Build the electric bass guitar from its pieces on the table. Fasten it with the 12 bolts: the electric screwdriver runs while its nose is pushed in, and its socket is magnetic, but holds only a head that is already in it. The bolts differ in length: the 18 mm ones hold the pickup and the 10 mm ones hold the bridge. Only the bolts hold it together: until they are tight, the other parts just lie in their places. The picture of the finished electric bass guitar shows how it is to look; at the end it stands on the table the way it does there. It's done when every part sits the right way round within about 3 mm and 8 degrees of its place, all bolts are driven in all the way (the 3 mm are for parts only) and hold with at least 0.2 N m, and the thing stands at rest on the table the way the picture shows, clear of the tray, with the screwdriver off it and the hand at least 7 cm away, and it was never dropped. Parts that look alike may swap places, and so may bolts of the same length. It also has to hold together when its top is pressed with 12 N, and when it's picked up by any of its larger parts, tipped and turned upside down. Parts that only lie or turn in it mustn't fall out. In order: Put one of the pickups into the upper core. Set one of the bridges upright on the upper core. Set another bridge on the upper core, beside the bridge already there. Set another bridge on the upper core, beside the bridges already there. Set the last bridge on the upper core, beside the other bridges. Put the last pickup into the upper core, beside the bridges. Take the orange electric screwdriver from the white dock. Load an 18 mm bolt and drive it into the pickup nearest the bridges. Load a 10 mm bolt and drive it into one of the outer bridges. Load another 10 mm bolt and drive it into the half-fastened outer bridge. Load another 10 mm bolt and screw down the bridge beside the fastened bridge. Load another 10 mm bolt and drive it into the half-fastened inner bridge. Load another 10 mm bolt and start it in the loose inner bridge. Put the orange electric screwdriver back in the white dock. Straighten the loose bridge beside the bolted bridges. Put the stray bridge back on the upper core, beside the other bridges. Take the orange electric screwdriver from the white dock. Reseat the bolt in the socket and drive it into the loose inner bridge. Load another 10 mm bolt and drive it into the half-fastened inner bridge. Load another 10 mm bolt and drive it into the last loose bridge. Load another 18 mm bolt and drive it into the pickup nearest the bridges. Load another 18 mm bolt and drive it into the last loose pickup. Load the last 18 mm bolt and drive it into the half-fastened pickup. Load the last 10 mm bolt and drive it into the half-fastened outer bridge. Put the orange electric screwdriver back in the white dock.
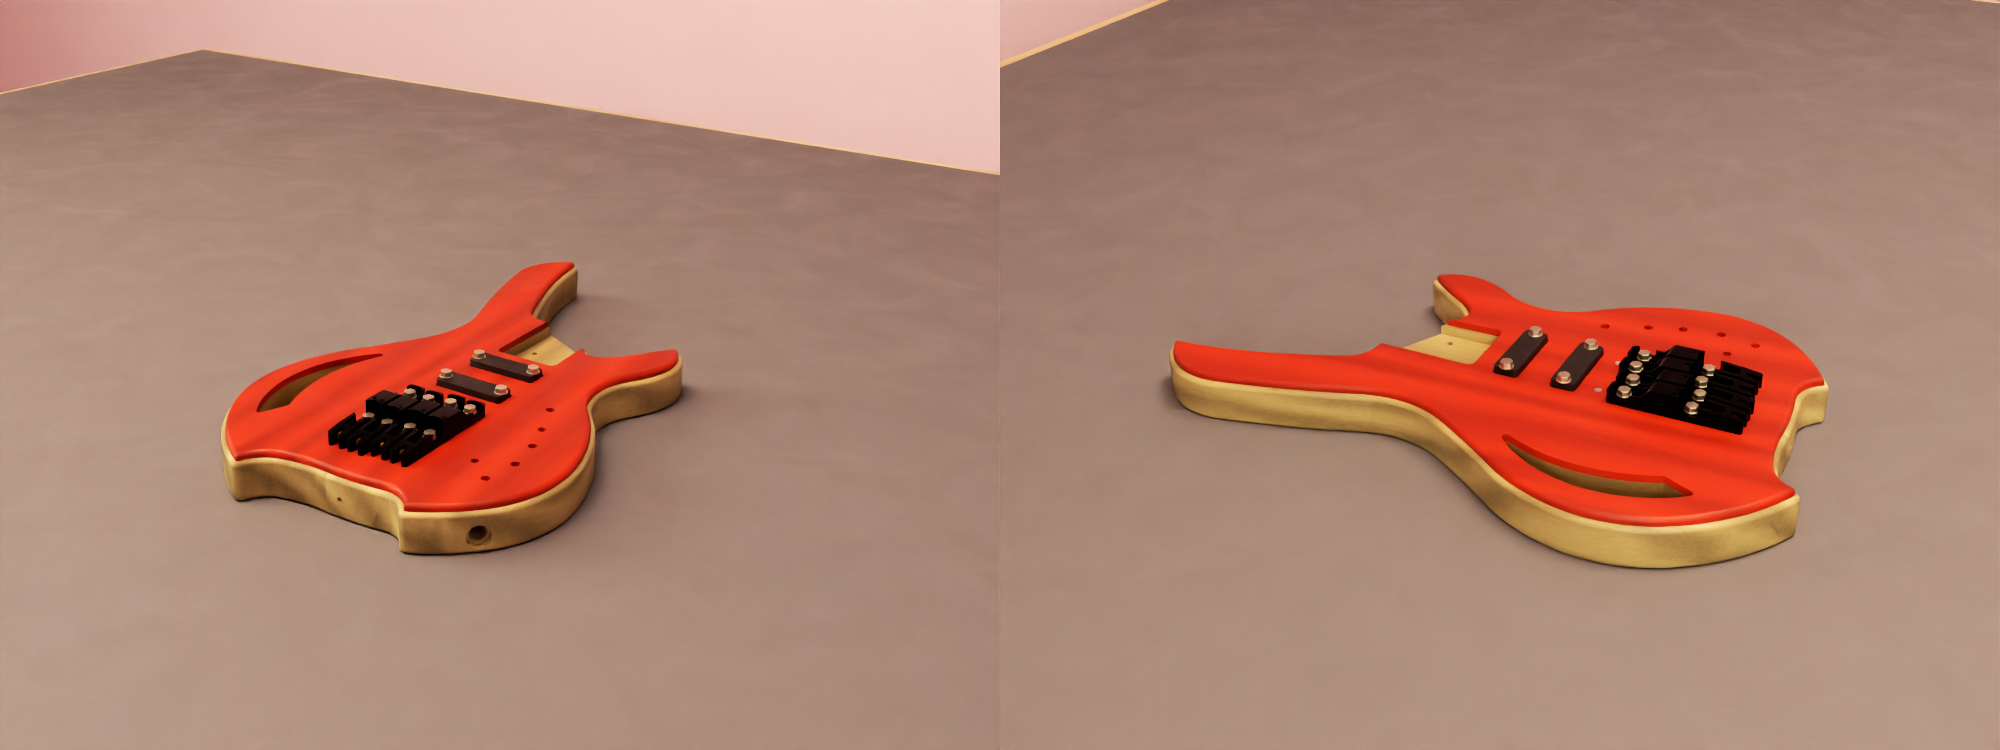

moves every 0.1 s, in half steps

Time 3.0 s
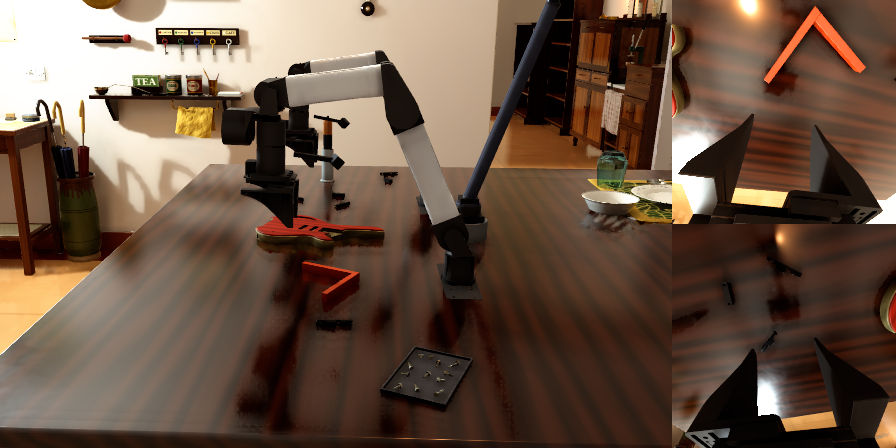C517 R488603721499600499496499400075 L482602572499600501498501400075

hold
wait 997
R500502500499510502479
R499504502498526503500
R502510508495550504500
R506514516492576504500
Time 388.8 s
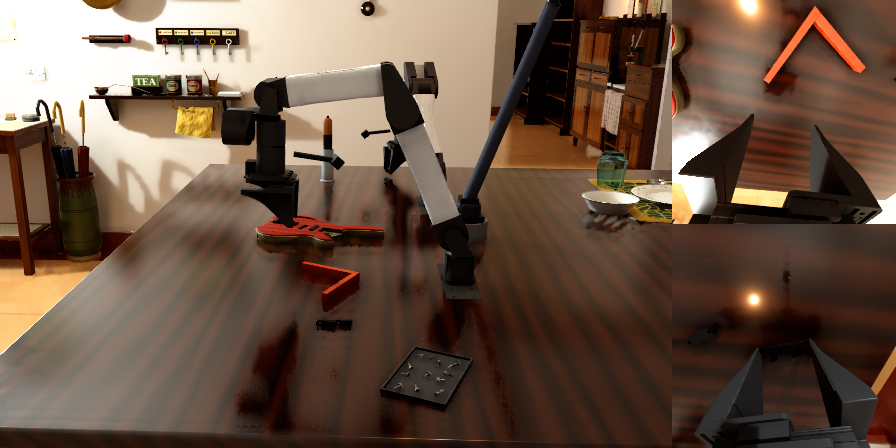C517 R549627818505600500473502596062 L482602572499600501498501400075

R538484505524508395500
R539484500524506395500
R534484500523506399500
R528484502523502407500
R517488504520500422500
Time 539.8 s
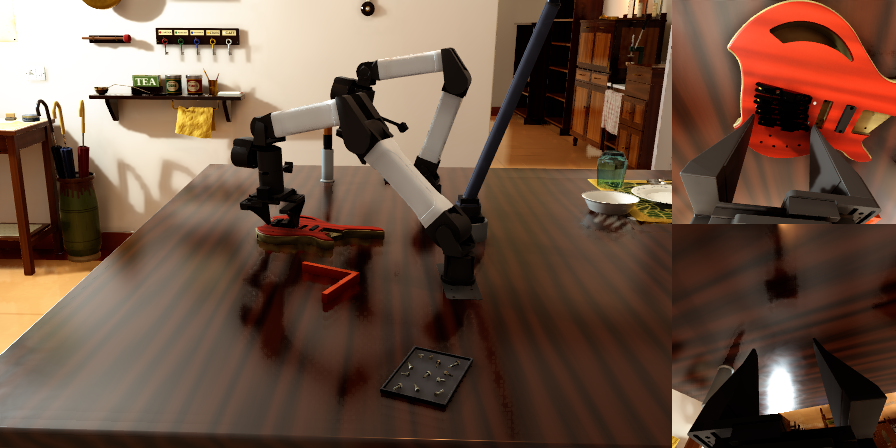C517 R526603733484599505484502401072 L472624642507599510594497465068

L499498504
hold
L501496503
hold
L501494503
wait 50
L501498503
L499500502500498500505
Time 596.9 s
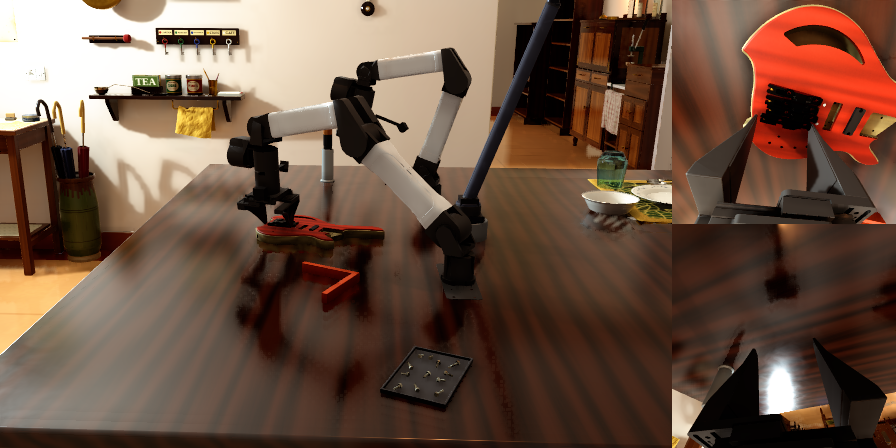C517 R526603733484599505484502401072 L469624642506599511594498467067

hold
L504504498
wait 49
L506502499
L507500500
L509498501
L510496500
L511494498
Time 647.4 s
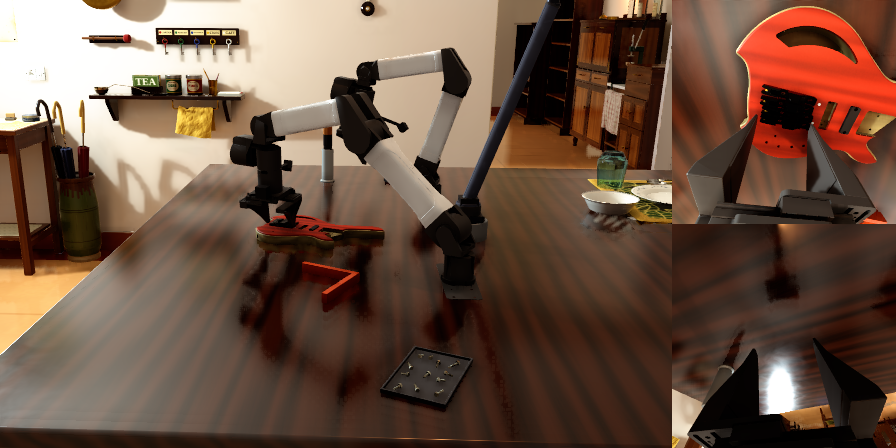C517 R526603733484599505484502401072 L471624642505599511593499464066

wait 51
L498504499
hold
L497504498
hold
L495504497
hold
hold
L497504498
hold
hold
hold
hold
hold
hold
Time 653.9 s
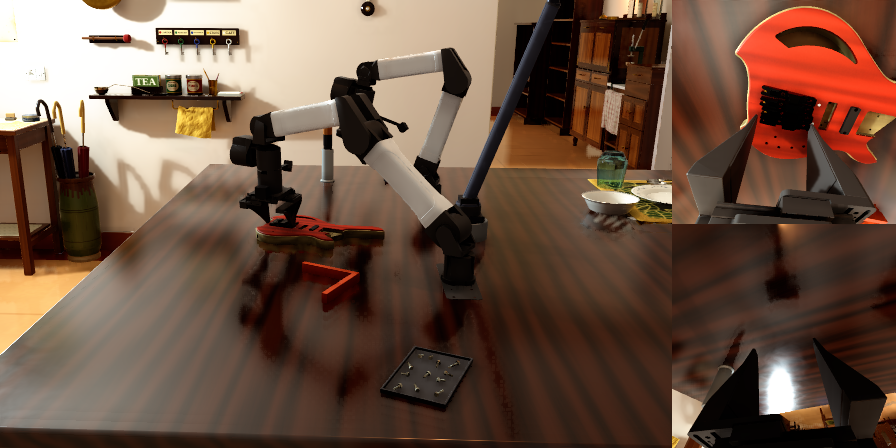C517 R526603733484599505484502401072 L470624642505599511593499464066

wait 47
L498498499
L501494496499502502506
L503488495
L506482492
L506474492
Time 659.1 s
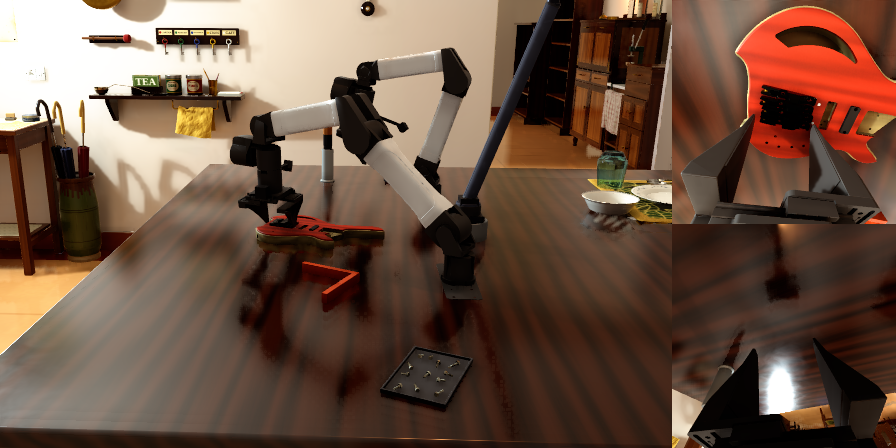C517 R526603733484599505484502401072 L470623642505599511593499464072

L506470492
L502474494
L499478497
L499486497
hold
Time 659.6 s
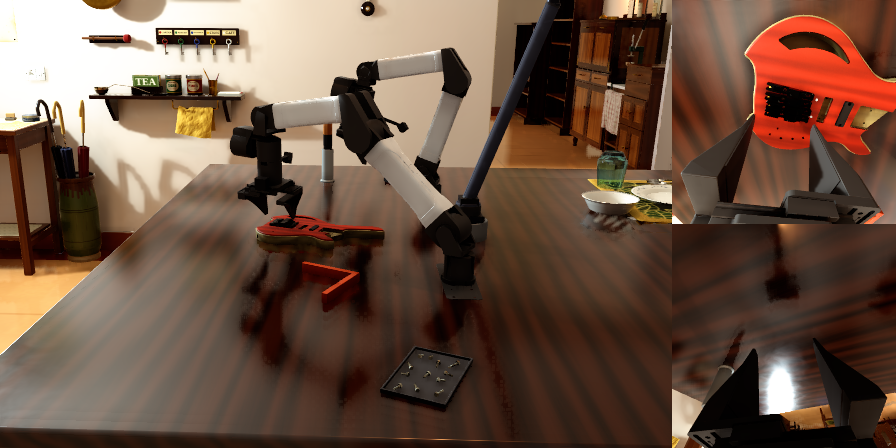C517 R526603733484599505484502401072 L470618642503599512593501464072

hold
hold
hold
hold
hold
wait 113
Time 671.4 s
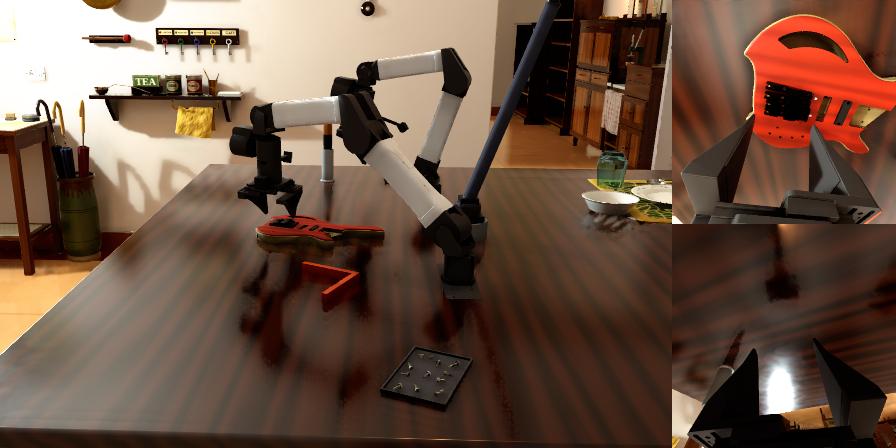C517 R526603733484599505484502401072 L470618642504599511593500464072

R502504508500492500496 L500500490499504502503
R500508522500480500500 L492496480500506507500
R503516546499464497496 L490492454502506511500
R505522574499450497500 L492486424503506514500
R511528600498440499496 L498488394501506516500
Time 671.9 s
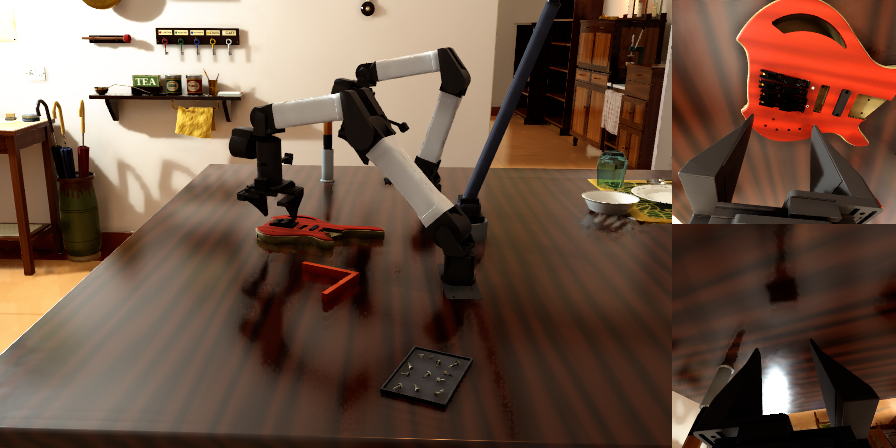C517 R527605738486599503491502400064 L470618636504599511593501463075

R516532618498434499500 L507492374
R523534628499432502496 L517496363498508513500
R525534632497432505500 L524496361
R527530633497434508500 L527498358498508510500
R529530634498434510500 L529500357498508510500
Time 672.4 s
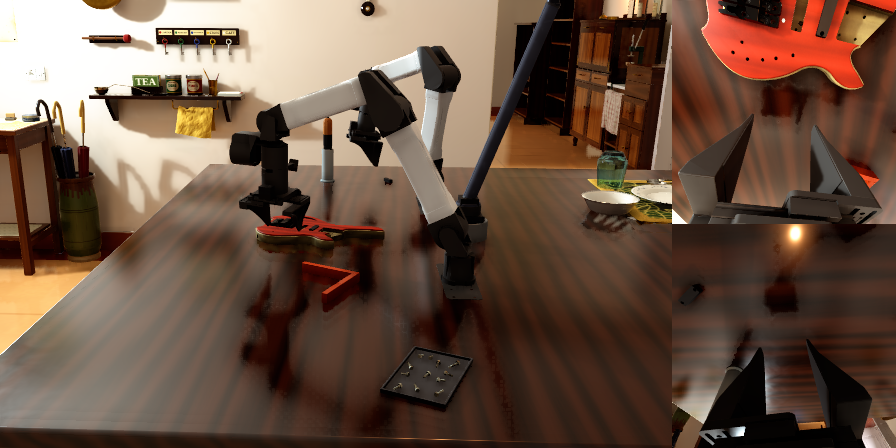C517 R534611761488599497518499402056 L475617610500600510594503465075

R531532631498436513500 L530502358496508509500
R534534630500438514500 L532504359
R536536624500442517503 L534506360494510508500
R533540618503450517500 L539506359
R530542597503460517496 L543504357494510505500
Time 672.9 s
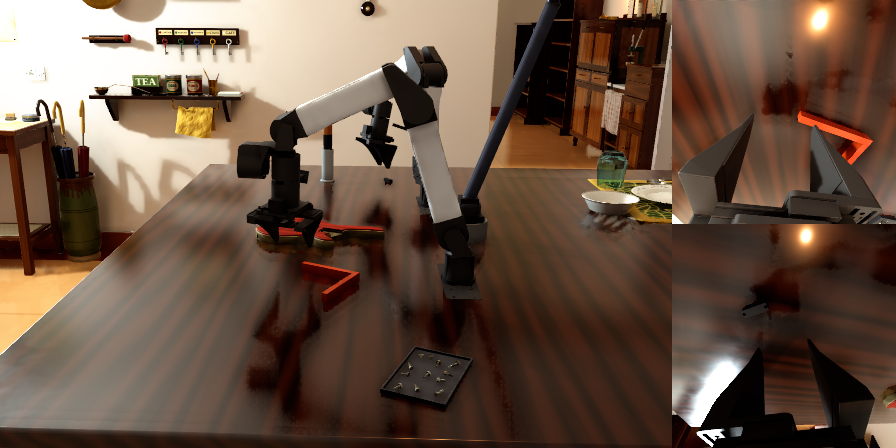C517 R543617784484598491543499410059 L483618583498600508594504466075

R524542568502474511500 L547500358
R514536539500484507500 L552498358495512504500
R505530521 L557496362495512504500
R498520513 L562496365494512501500
L564498369
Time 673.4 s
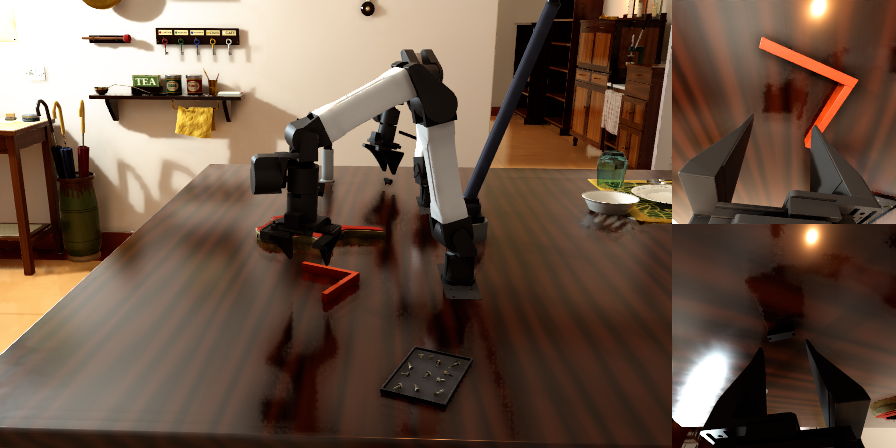C517 R547624792482598489552500414055 L492618556497600505595505468075

L566500370
L570504371498512496500
L573506373
L574504376499510494500
L573500378
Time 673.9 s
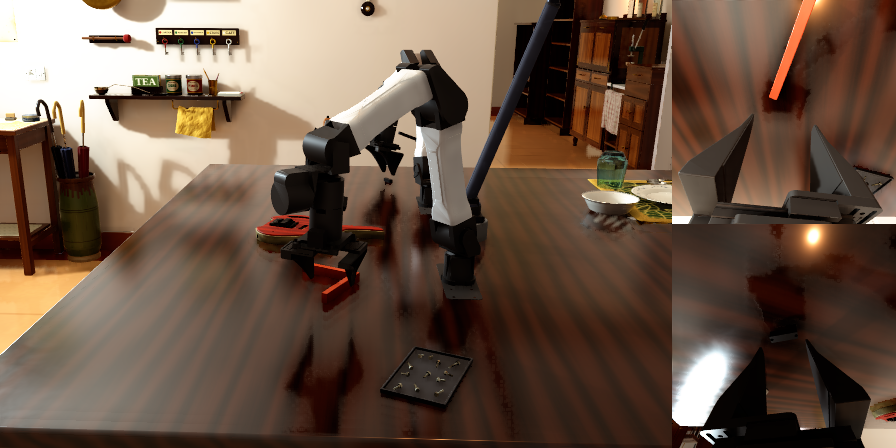C517 R547624793481598489552500415055 L503618531497600504595504468075

L574498379
L576496380499510494500
L579496379
L580496380501508496500
L584496383502508494500
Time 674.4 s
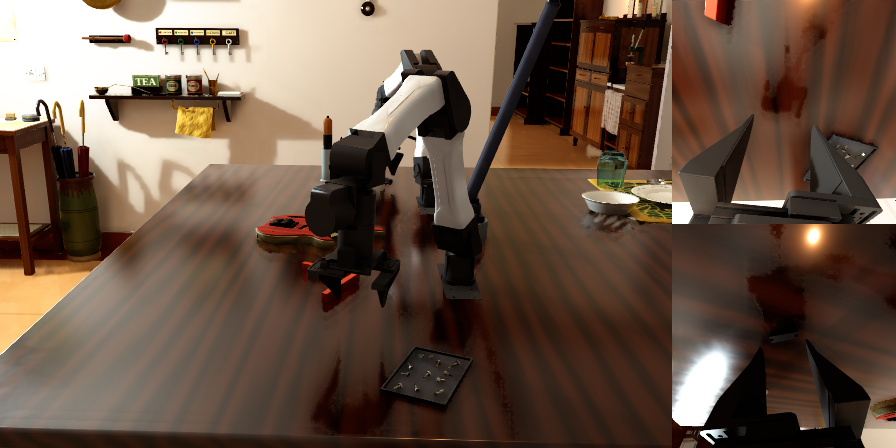C517 R547624793481598489552500415055 L516618506498600502595503470075

L586498387
L588500391505508493500
L587500395505506493500
L585502398
L575502413503504495500
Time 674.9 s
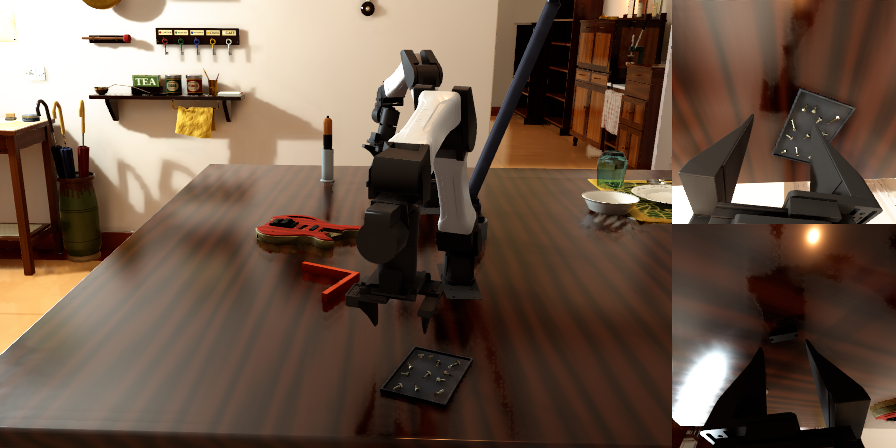C517 R547624793481598489552500415055 L529617485499600501596501471075

L559504432502502497500
L542504456502500497500
hold
hold
hold
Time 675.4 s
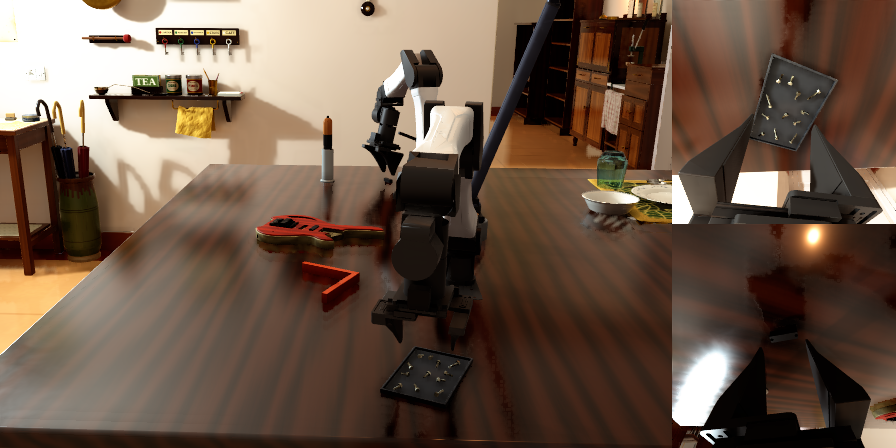C517 R547624793481598489552500415055 L538618472500600500596500472075

L505500503
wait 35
R497502501
hold
hold
hold
hold
hold
hold
hold
hold
hold
hold
hold
hold
hold
hold
hold
hold
hold
hold
hold
hold
hold
hold
hold
hold
hold
hold
hold
hold
R497504501
R496508502
R498512503
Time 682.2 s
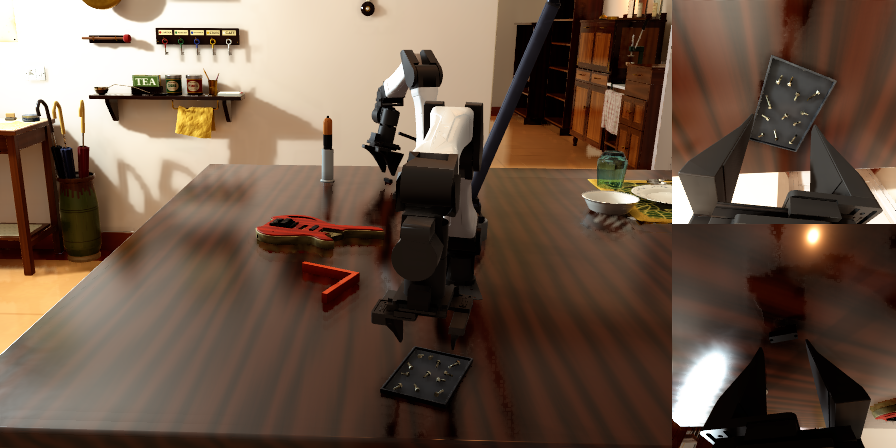C517 R547624793481598489552500415055 L538618473500600501596500472075

R498518503
R499520502
R499518502
R499514502
hold
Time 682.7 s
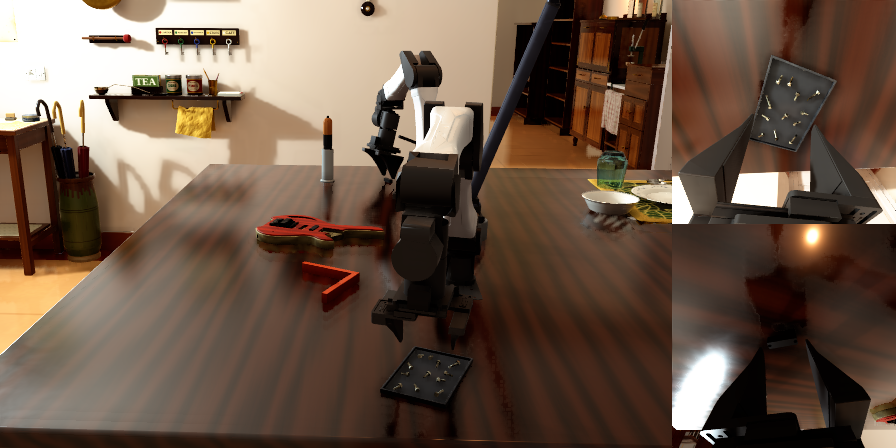C517 R547627792482598488552500415055 L538618473500600501596500472075

hold
hold
R496502502
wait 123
R501500503504502498500
R507500507507504490500
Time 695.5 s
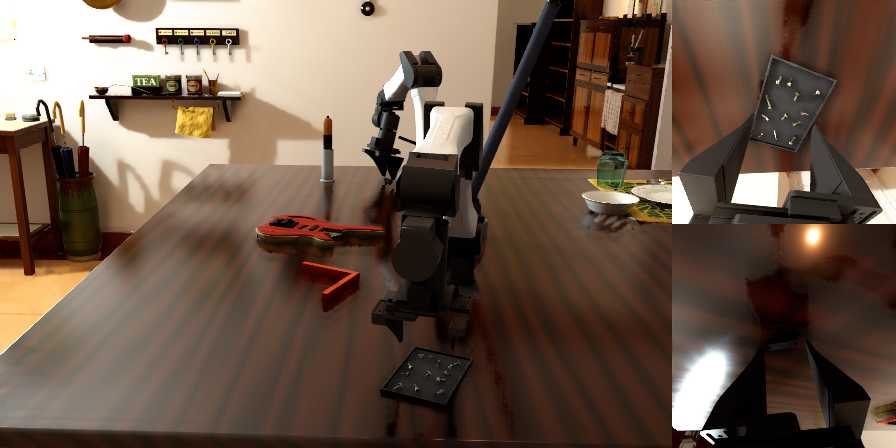C517 R547628792481598489553500415055 L538618473500600501596500472075

R510498510514506480500
R513496514519508472500
R513494514522508464500
R513494514525508461500
R511496512526506459500
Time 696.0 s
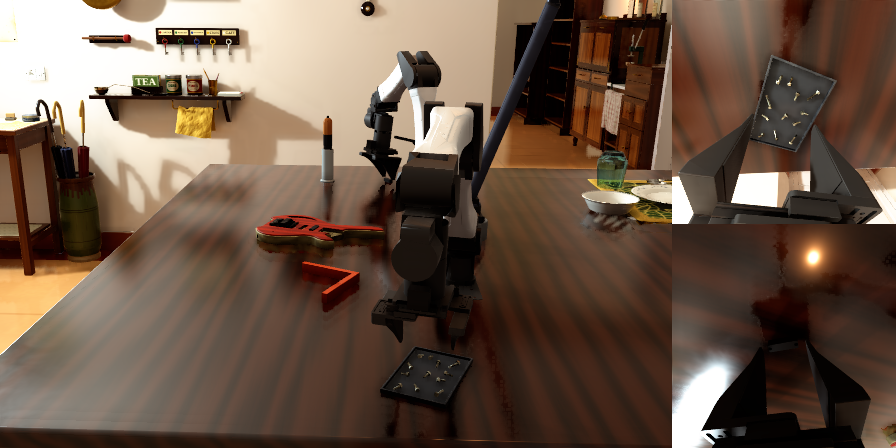C517 R547628793495600496552499415055 L538618473500600501596500472075

R510498510525504461500
R507498507522504469500
R504500505516502477500
R504500505510502485500
hold
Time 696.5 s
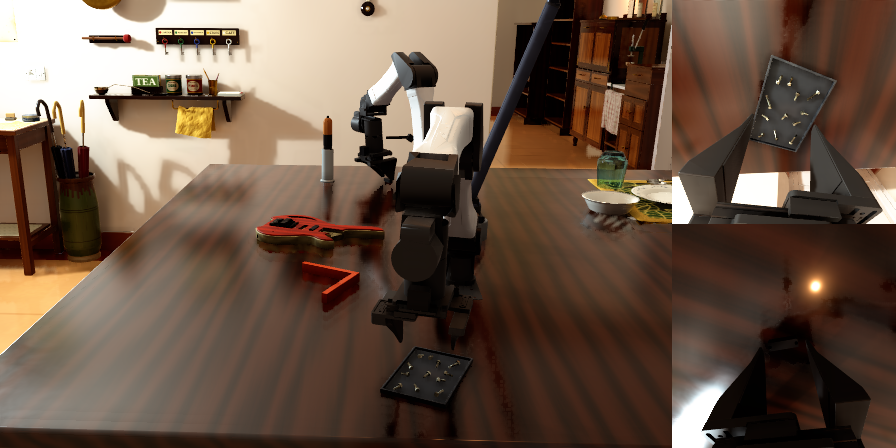C517 R547628793512599506553499415055 L538618473500600501596500472075

R504500505
hold
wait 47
R499500504
R498502506
R498504506
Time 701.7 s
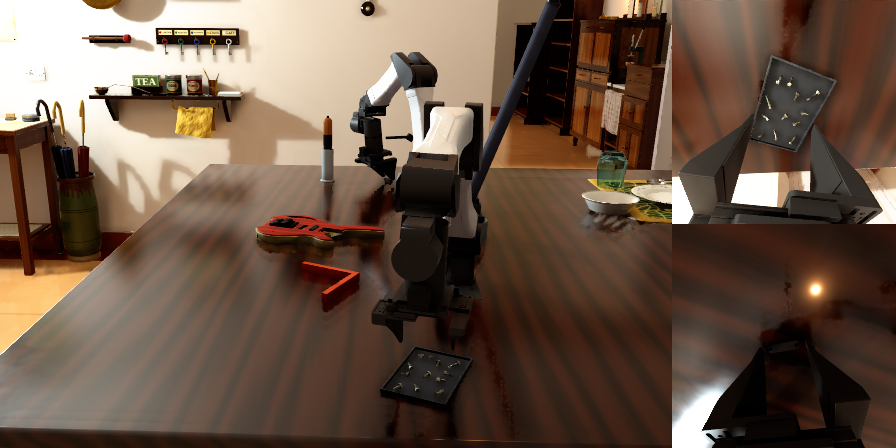C517 R547628793514599507552498415055 L538618473500600501596500472075

R501504506
R501504503
R501504503503502499493
hold
hold
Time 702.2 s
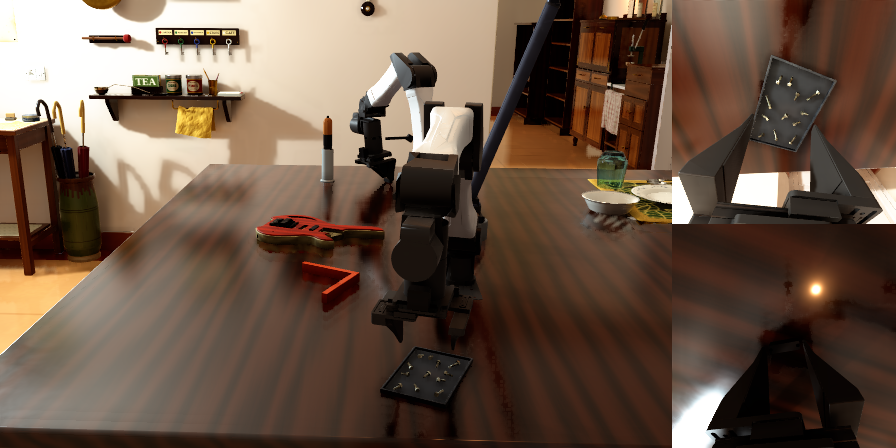C517 R547629793514599507552499415048 L538618473500600501596500472075

R501500503501502498493
hold
R502500501501500498493
hold
R503500502501500498493
R502498501
R503490499
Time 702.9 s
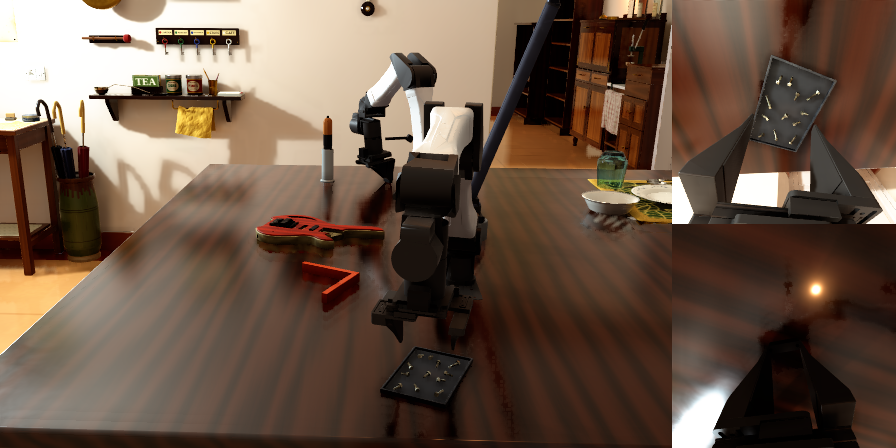C517 R547629793514599507552499415038 L538618473500600501596500472075

R503480495
R501464488499494497500
R493454475498486496500
R476456454498474496500
R456464430501462496500
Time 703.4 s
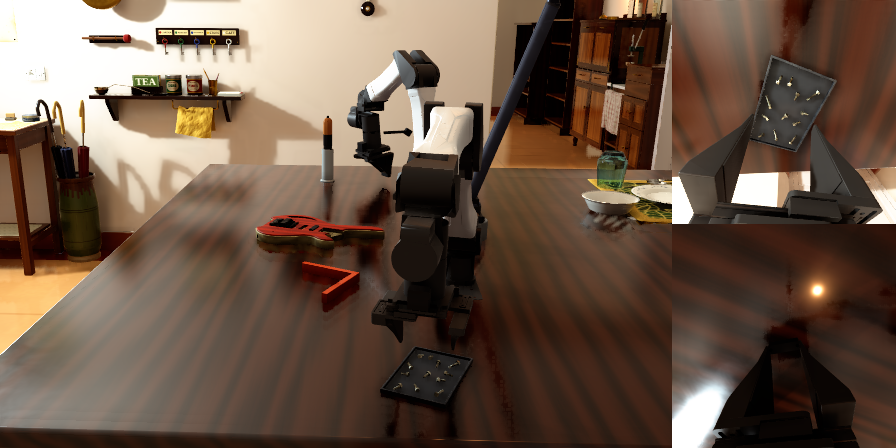C517 R544623790513599509558500418038 L538618473500600501596500472075

R439478409502450497500
R430486393502446497500
R430492386502444497500
R434492381502446497500
R439492380502448497500
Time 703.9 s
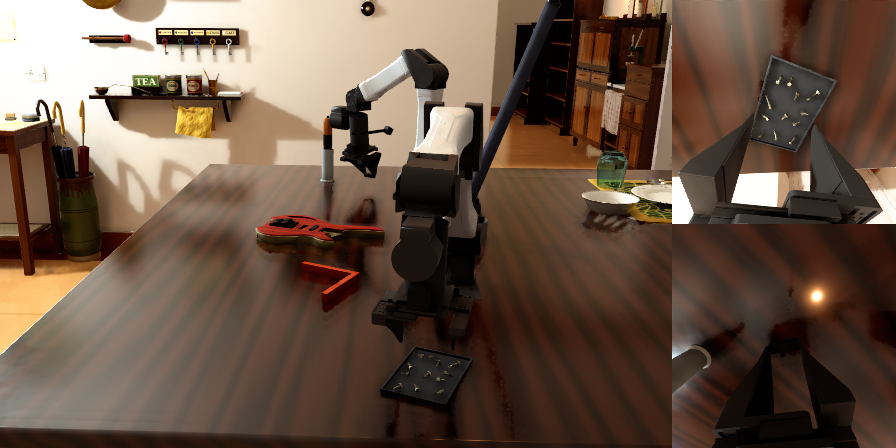C517 R529620769509599514583500445038 L538618473500600501596500472075

R439492380505450496500
R439492380504450498500
R441492379505450496500
R442492377505450496500
R443492375505448496500
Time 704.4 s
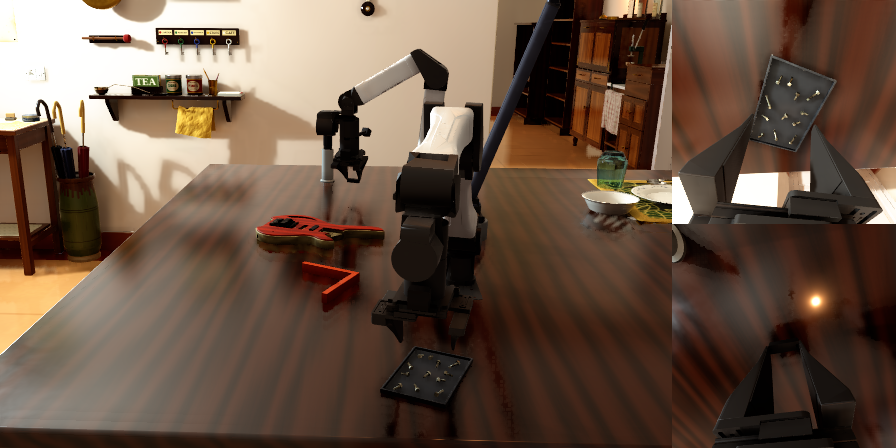C517 R516619745503598518598500480038 L538618473500600501596500472075

R442492377506450499500
R443492375506450499500
R442492372506448499500
R442492370506446499500
R445492372506446499500
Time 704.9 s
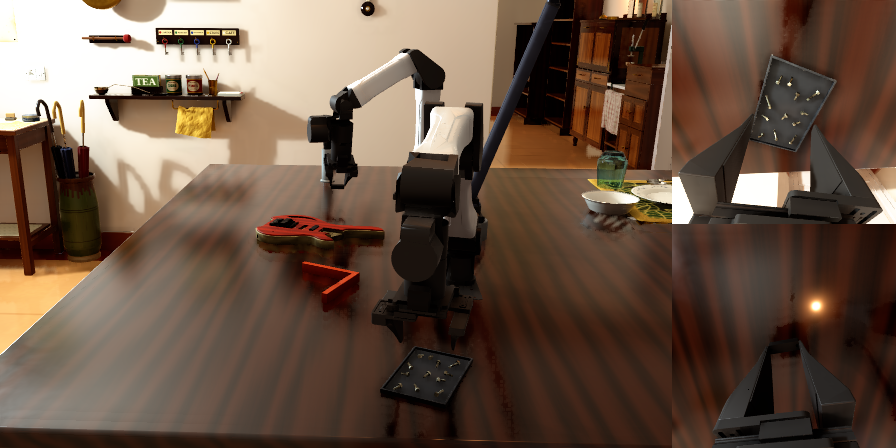C517 R504618719496598520599500517038 L538618473500600501596500472075

R448492374506444499500
R451492374507442500500
R456492374507442500500
R457490373507442500500
R458490371507442500500
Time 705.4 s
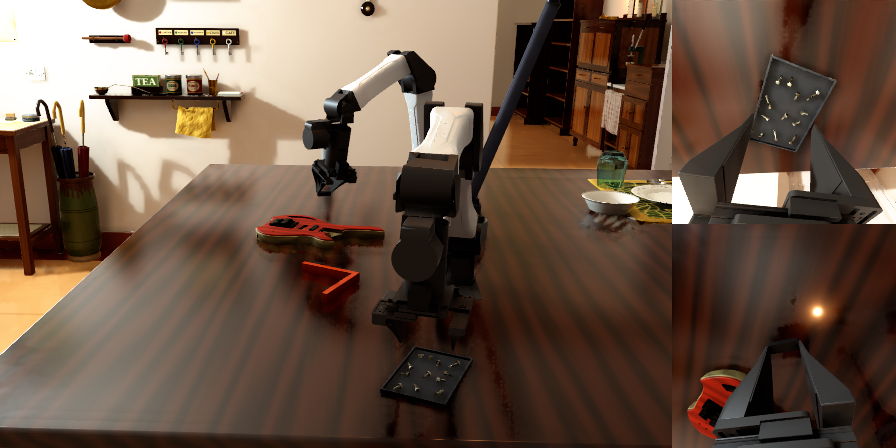C517 R494617693488598519586501550038 L538618473500600501596500472075

R457492368506440499500
R461496366507440497500
R465498364508438498500
R470500360507438500500
R476500359507438500500
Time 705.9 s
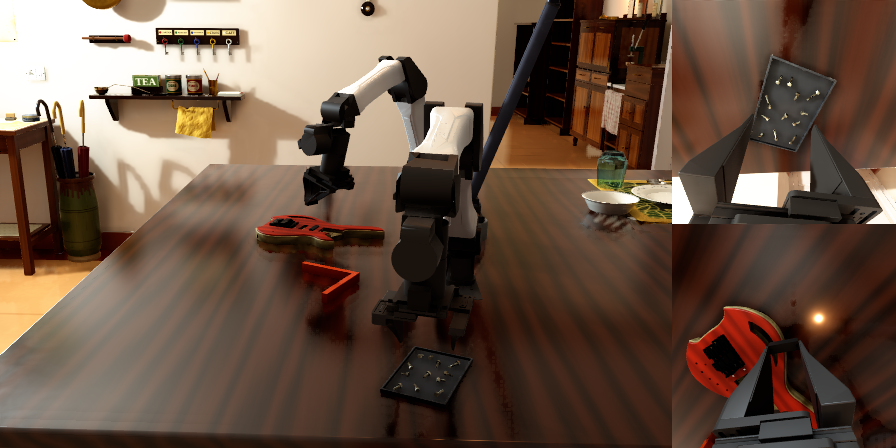C517 R487616666481597514563501578038 L538618473500600501596500472075

R476502362506440502500
R480504371506446502500
R483510391503454502500
R489518422503468502500
R493524451503480502500
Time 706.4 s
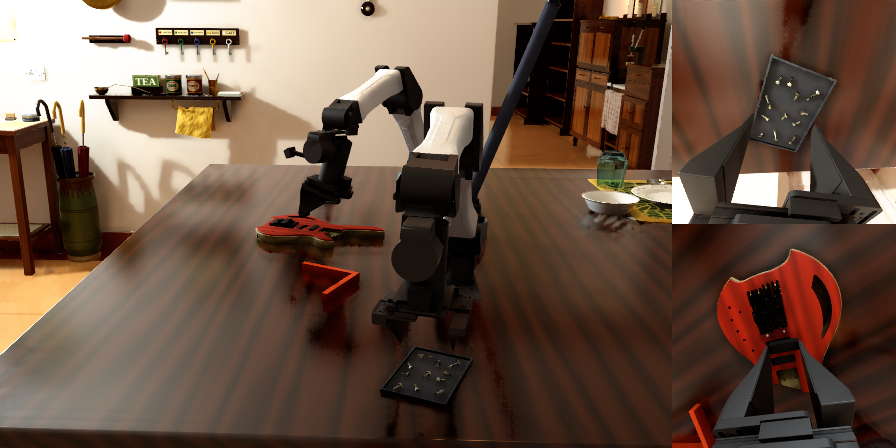C517 R484618643477597509539501592038 L538618473500600501596500472075

R493524475
R492518487501494503500
hold
hold
hold
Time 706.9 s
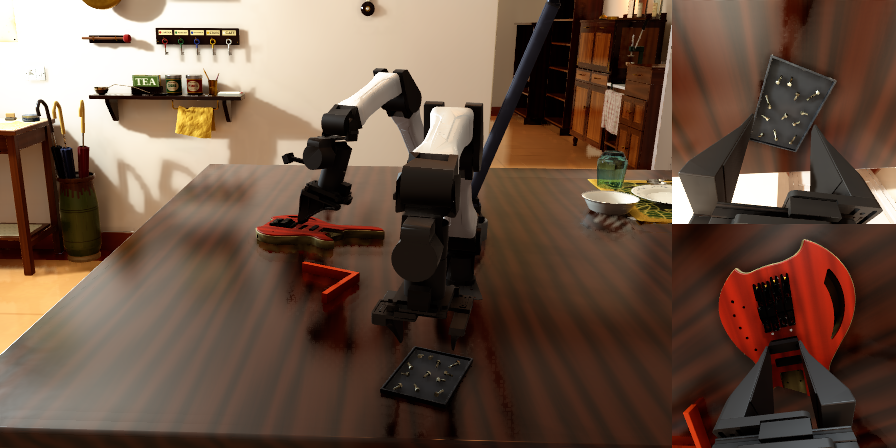C517 R484620641476597508536501593038 L538618473500600501596500472075

hold
hold
R497502501
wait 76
R497500498
R495502497
R493504495
R493506495
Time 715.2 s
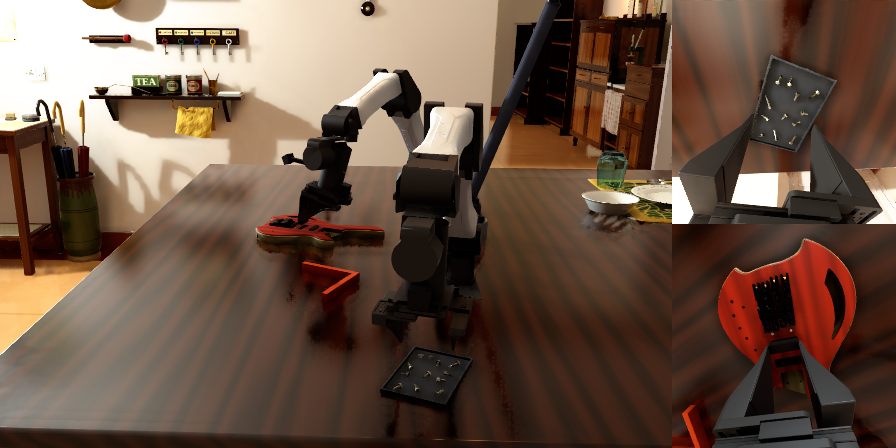C517 R484621641476597508536501593038 L538618473500600501596500472075

R493510495
R493510495
R493512495
R495512497
R497512498
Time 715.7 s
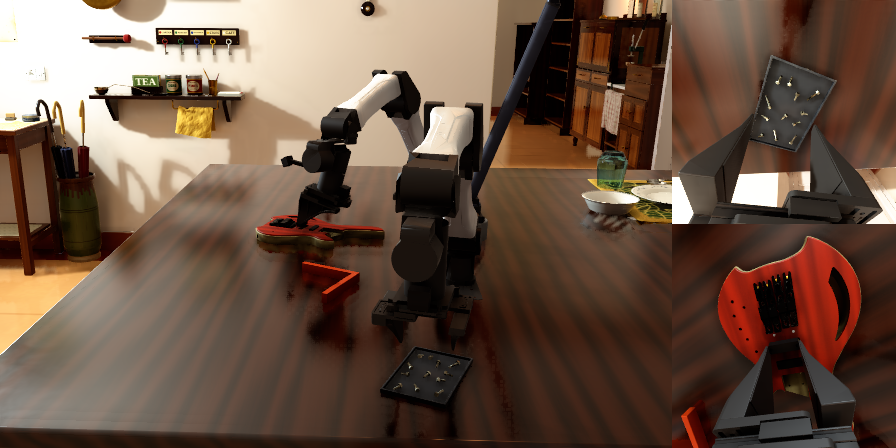C517 R483622641476597508536501593038 L538618473500600501596500472075

R497508501
R499504502
R501500503
R502498501
R502494501
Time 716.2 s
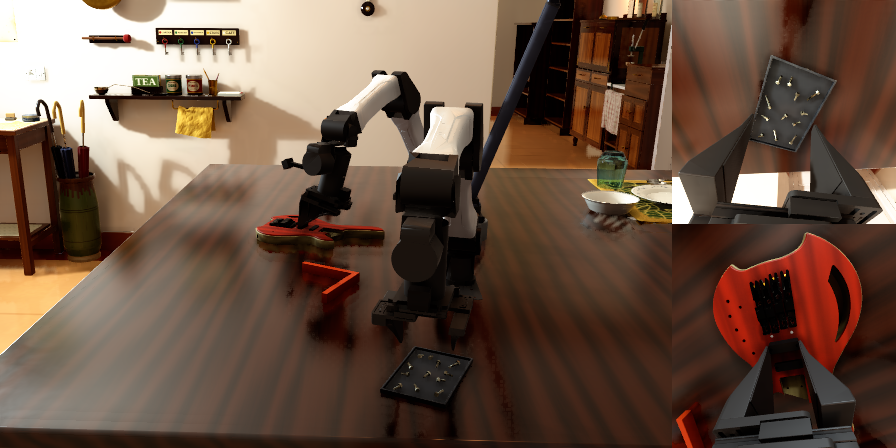C517 R484623641476597508536501593038 L538618473500600501596500472075

R503494502
R504494505
R505494503
R504496505
hold
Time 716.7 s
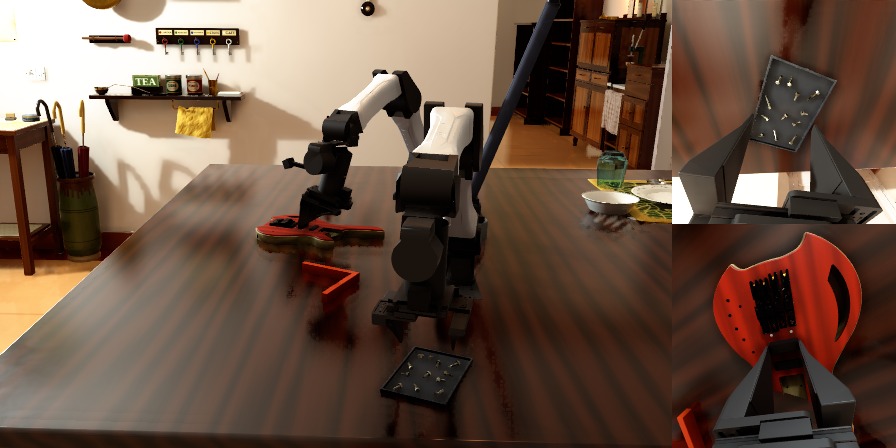C517 R484623641476597508535502594038 L538618473500600501596500472075

R499500504
R498504506
R495506507
R495508504
hold
R496508502
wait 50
R499504502
R498498499500498500500
R498494499499500502500
R501494498
R504494498
R506494499
R505496503
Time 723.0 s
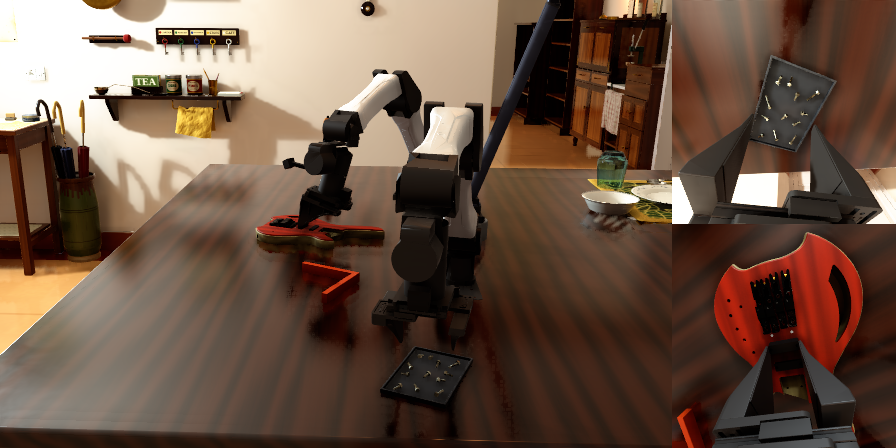C517 R484623641475596507535502594038 L538618473500600501596500472075

hold
R504498505
R502500504
R501504506
R498508506
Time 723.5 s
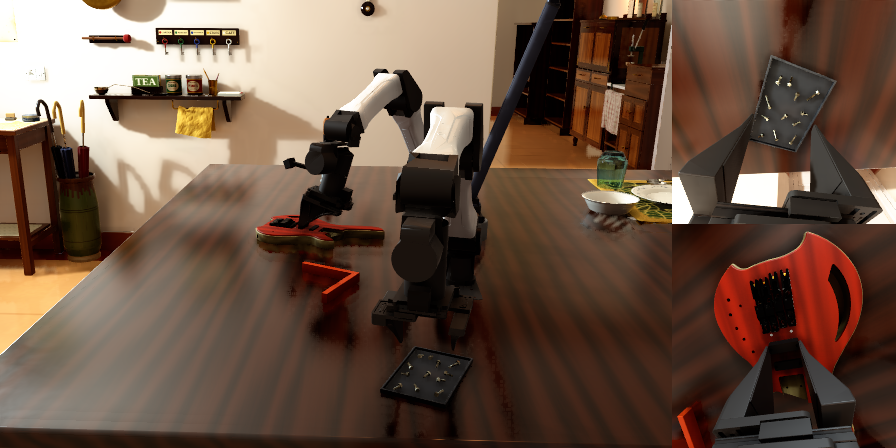C517 R484623641474596507535503594038 L538618473500600501596500472075

R498510506
hold
hold
R499504504
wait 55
R502506504502498497500
R509510504503498492500
R513514506502498487500
R515516506504496481500
